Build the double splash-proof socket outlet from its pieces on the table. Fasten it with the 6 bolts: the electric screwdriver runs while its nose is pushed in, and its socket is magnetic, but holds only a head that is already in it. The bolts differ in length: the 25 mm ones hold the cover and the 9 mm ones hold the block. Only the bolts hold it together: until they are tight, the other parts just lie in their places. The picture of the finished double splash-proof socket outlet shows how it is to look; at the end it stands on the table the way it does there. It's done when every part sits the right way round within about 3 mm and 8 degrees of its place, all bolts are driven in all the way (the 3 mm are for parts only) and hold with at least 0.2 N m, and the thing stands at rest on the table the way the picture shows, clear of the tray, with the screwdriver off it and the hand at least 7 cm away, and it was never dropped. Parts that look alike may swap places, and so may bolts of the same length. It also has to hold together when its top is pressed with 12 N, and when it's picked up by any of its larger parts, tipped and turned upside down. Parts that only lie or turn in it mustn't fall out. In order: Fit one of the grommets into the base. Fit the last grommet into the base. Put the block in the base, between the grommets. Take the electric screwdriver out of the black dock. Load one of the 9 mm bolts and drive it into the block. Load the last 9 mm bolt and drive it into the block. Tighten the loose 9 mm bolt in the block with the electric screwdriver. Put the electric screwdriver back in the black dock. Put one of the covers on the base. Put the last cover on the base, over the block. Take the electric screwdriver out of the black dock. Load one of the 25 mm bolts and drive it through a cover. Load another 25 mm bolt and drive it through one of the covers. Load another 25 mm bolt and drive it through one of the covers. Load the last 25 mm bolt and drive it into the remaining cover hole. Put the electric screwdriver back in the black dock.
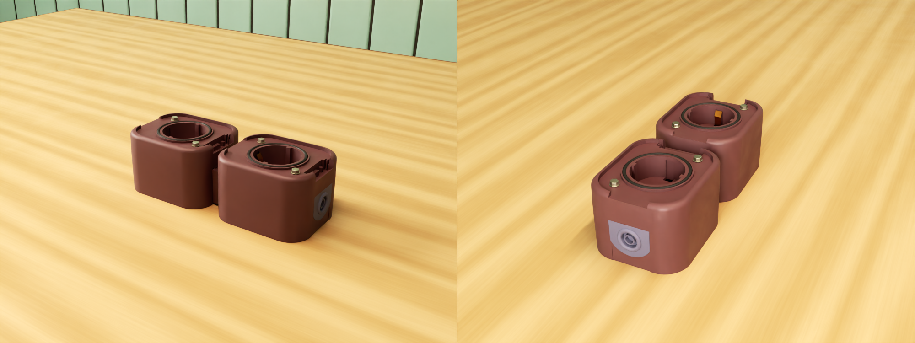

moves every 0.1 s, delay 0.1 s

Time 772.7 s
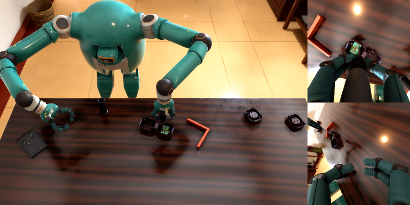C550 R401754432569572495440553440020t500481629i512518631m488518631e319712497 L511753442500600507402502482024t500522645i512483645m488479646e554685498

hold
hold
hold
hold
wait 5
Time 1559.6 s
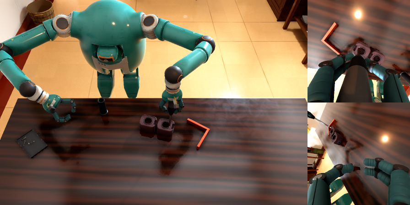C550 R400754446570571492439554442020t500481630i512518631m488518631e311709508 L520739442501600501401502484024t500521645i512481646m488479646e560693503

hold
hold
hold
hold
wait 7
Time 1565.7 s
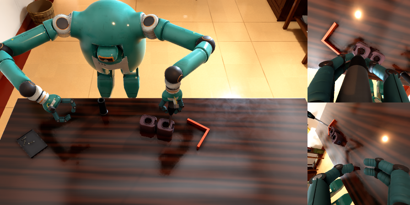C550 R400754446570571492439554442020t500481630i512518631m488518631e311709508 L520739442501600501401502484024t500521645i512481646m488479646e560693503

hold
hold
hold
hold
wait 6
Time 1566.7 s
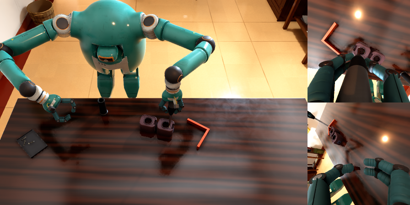C550 R400754446570571492439554442020t500481630i512518631m488518631e311709508 L520739442501600501401502484024t500521645i512481646m488479646e560693503

hold
hold
hold
hold
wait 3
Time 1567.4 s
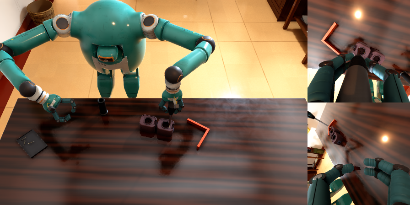C550 R400754446570571492439554442020t500481630i512518631m488518631e311709508 L520739442501600501401502484024t500521645i512481646m488479646e560693503

hold
hold
hold
hold
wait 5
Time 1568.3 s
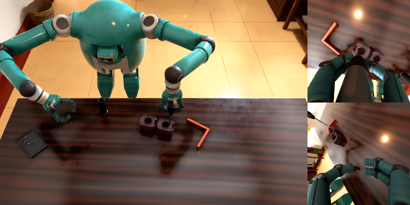C550 R400754446570571492439554442020t500481630i512518631m488518631e311709508 L520739442501600501401502484024t500521645i512481646m488479646e560693503

hold
hold
hold
hold
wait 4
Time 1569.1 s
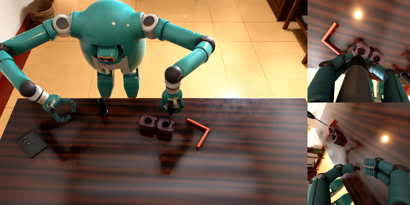C550 R400754446570571492439554442020t500481630i512518631m488518631e311709508 L520739442501600501401502484024t500521645i512481646m488479646e560693503

hold
hold
hold
hold
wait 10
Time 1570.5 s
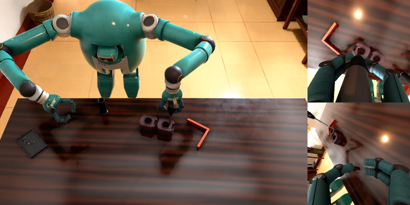C550 R400754446570571492439554442020t500481630i512518631m488518631e311709508 L520739442501600501401502484024t500521645i512481646m488479646e560693503

hold
hold
hold
hold
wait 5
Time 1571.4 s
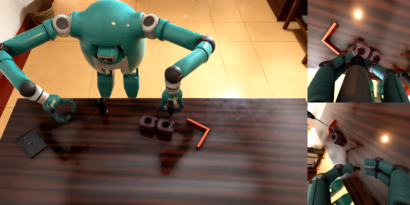C550 R400754446570571492439554442020t500481630i512518631m488518631e311709508 L520739442501600501401502484024t500521645i512481646m488479646e560693503

hold
hold
hold
hold
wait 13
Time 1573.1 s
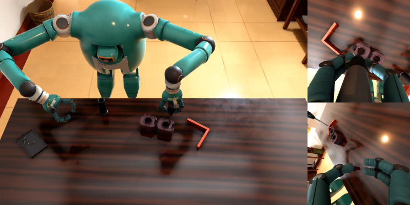C550 R400754446570571492439554442020t500481630i512518631m488518631e311709508 L520739442501600501401502484024t500521645i512481646m488479646e560693503

hold
hold
hold
hold
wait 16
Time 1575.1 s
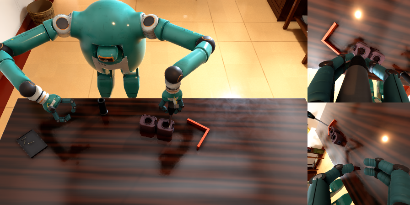C550 R400754446570571492439554442020t500481630i512518631m488518631e311709508 L520739442501600501401502484024t500521645i512481646m488479646e560693503

hold
hold
hold
hold
hold
hold
hold
hold
hold
Li500512496
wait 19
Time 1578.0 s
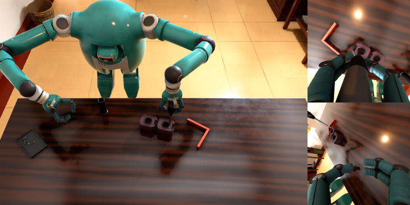C550 R400754446570571492439554442020t500481630i512518631m488518631e311709508 L520739442501600501401502484024t500521645i512481646m488479646e560693503

hold
hold
hold
hold
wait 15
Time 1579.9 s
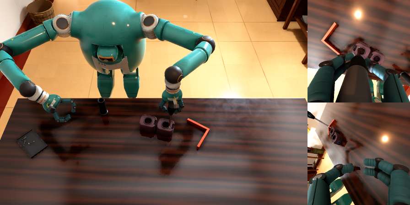C550 R400754446570571492439554442020t500481630i512518631m488518631e311709508 L520739442501600501401502484024t500521645i512481646m488479646e560693503

hold
hold
hold
hold
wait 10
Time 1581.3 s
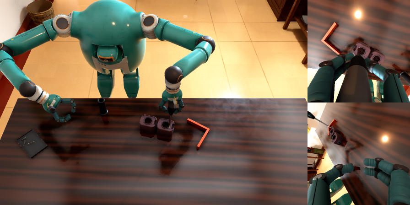C550 R400754446570571492439554442020t500481630i512518631m488518631e311709508 L520739442501600501401502484024t500521645i512481646m488479646e560693503

hold
hold
hold
hold
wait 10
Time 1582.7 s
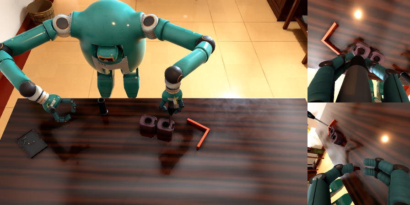C550 R400754446570571492439554442020t500481630i512518631m488518631e311709508 L520739442501600501401502484024t500521645i512481646m488479646e560693503

hold
hold
hold
hold
hold
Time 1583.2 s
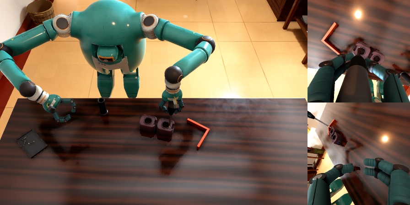C550 R400754446570571492439554442020t500481630i512518631m488518631e311709508 L520739442501600501401502484024t500521645i512481646m488479646e560693503

hold
hold
hold
hold
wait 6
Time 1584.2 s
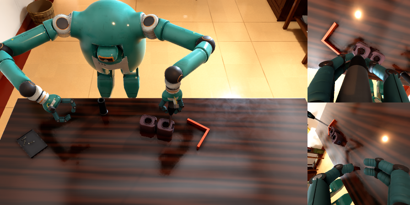C550 R400754446570571492439554442020t500481630i512518631m488518631e311709508 L520739442501600501401502484024t500521645i512481646m488479646e560693503

hold
hold
hold
hold
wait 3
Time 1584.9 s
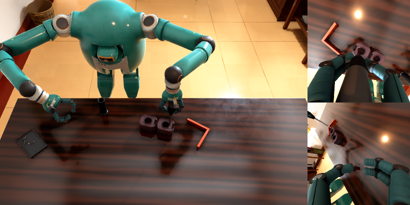C550 R400754446570571492439554442020t500481630i512518631m488518631e311709508 L520739442501600501401502484024t500521645i512481646m488479646e560693503

hold
hold
hold
hold
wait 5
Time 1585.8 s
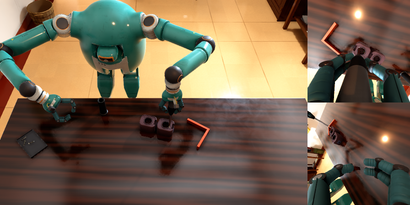C550 R400754446570571492439554442020t500481630i512518631m488518631e311709508 L520739442501600501401502484024t500521645i512481646m488479646e560693503

hold
hold
hold
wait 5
L501499499
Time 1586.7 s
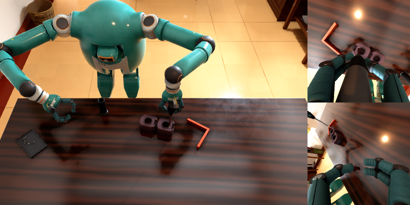C550 R400754446570571492439554442020t500481630i512518631m488518631e311709508 L520739442501600501401502484024t500521645i512481646m488479646e560693503

L503499498
L502499498
hold
L500499500
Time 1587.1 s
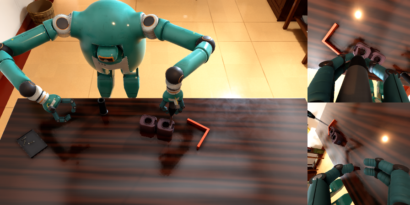C550 R400754446570571492439554442020t500481630i512518631m488518631e311709508 L521739442501600501401502484024t500521645i512481646m488479646e560693503

hold
hold
hold
hold
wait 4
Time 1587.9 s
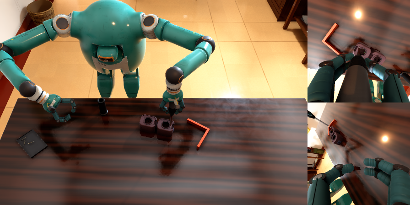C550 R400754446570571492439554442020t500481630i512518631m488518631e311709508 L521739442501600501401502484024t500521645i512481646m488479646e560693503

hold
hold
hold
hold
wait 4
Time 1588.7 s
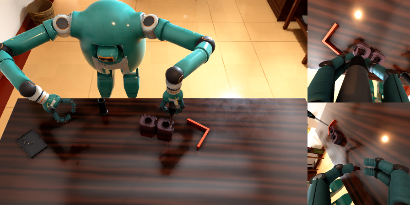C550 R400754446570571492439554442020t500481630i512518631m488518631e311709508 L521739442501600501401502484024t500521645i512481646m488479646e560693503

hold
hold
hold
hold
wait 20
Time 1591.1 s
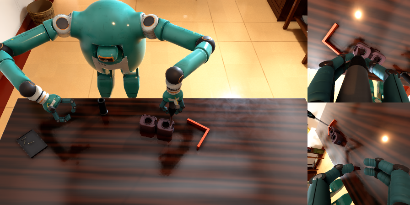C550 R400754446570571492439554442020t500481630i512518631m488518631e311709508 L521739442501600501401502484024t500521645i512481646m488479646e560693503

hold
hold
hold
hold
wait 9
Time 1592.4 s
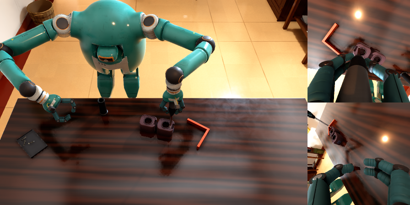C550 R400754446570571492439554442020t500481630i512518631m488518631e311709508 L521739442501600501401502484024t500521645i512481646m488479646e560693503

hold
hold
hold
hold
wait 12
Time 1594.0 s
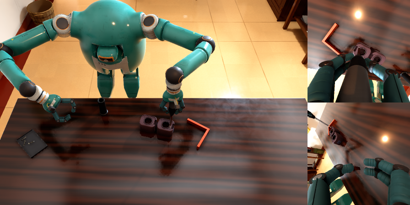C550 R400754446570571492439554442020t500481630i512518631m488518631e311709508 L521739442501600501401502484024t500521645i512481646m488479646e560693503

hold
hold
hold
hold
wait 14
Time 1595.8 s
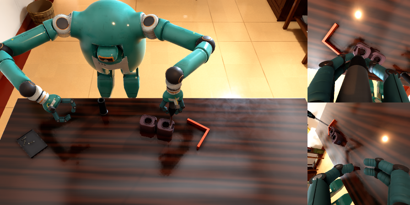C550 R400754446570571492439554442020t500481630i512518631m488518631e311709508 L521739442501600501401502484024t500521645i512481646m488479646e560693503

hold
hold
hold
hold
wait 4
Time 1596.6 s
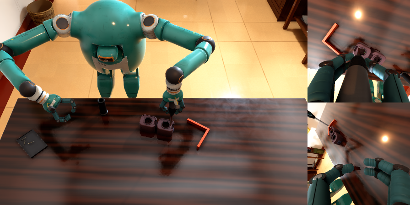C550 R400754446570571492439554442020t500481630i512518631m488518631e311709508 L521739442501600501401502484024t500521645i512481646m488479646e560693503

hold
hold
hold
hold
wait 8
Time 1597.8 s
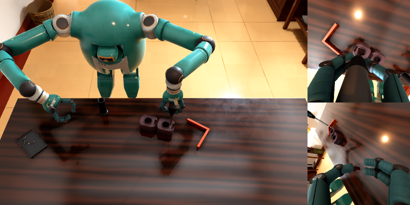C550 R400754446570571492439554442020t500481630i512518631m488518631e311709508 L521739442501600501401502484024t500521645i512481646m488479646e560693503

hold
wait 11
Li500512495
hold
hold
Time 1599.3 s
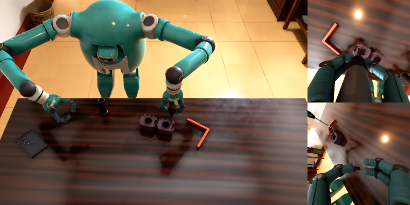C550 R400754446570571492439554442020t500481630i512518631m488518631e311709508 L521739442501600501401502484024t500521645i512481646m488479646e560693503

Li500512496
hold
hold
hold
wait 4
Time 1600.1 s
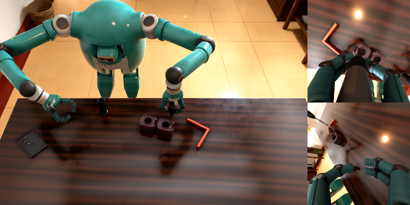C550 R400754446570571492439554442020t500481630i512518631m488518631e311709508 L521739442501600501401502484024t500521645i512481646m488479646e560693503

hold
hold
hold
hold
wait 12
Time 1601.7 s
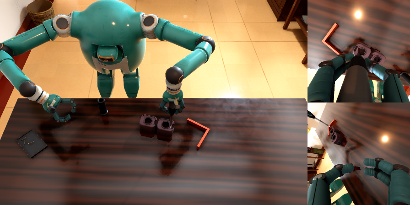C550 R400754446570571492439554442020t500481630i512518631m488518631e311709508 L521739442501600501401502484024t500521645i512481646m488479646e560693503

hold
hold
hold
hold
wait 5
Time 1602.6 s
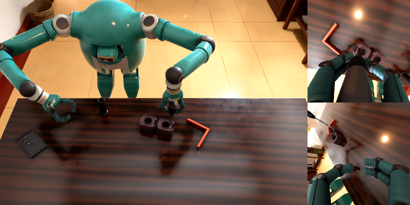C550 R400754446570571492439554442020t500481630i512518631m488518631e311709508 L521739442501600501401502484024t500521645i512481646m488479646e560693503

hold
hold
hold
hold
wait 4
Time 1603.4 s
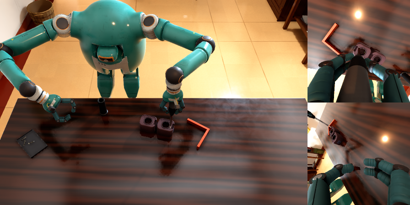C550 R400754446570571492439554442020t500481630i512518631m488518631e311709508 L521739442501600501401502484024t500521645i512481646m488479646e560693503

hold
hold
hold
hold
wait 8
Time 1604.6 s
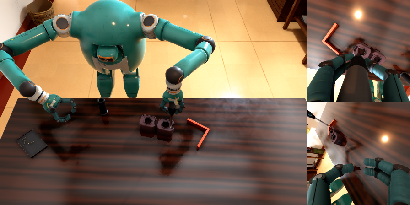C550 R400754446570571492439554442020t500481630i512518631m488518631e311709508 L521739442501600501401502484024t500521645i512481646m488479646e560693503

hold
hold
hold
hold
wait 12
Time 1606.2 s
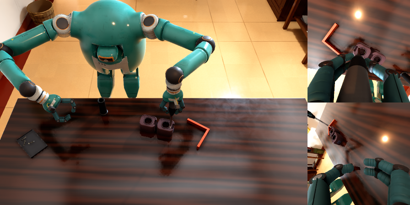C550 R400754446570571492439554442020t500481630i512518631m488518631e311709508 L521739442501600501401502484024t500521645i512481646m488479646e560693503

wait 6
Li500511496
hold
hold
hold
hold
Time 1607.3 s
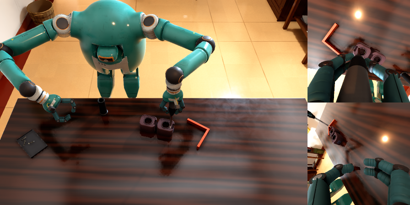C550 R400754446570571492439554442020t500481630i512518631m488518631e311709508 L521739442501600501401502484024t500521645i512481646m488479646e560693503

hold
hold
hold
hold
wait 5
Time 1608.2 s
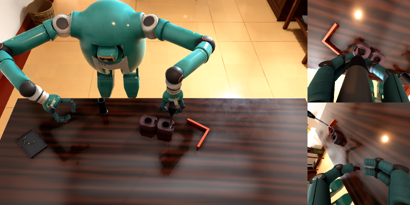C550 R400754446570571492439554442020t500481630i512518631m488518631e311709508 L521739442501600501401502484024t500521645i512481646m488479646e560693503

hold
hold
hold
hold
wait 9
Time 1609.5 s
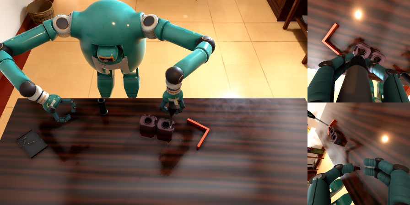C550 R400754446570571492439554442020t500481630i512518631m488518631e311709508 L521739442501600501401502484024t500521645i512481646m488479646e560693503

hold
hold
hold
hold
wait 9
